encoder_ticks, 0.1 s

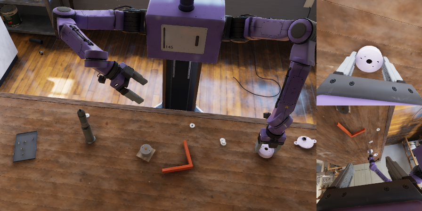R joints 124 66 69 113 -17 -74 -33, 451 -135 1079, 0 73 -68, -100 -1 -1, 86. L joints 136 42 1 103 -47 -42 31, 466 412 785, 4 3 -100, -4 100 3, 68. Torso joints 698. Base. Camera 1173 28 1923, -61 -8 -79, -13 99 0
3460,2802,2835,3330,1853,1207,1671,86,3595,2530,2057,3220,1519,1572,2404,68,698,0,0,2048

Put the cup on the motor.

3336,2840,2842,3361,1875,1350,1449,86,3663,2571,2065,3240,1573,1504,2358,62,698,0,0,2048
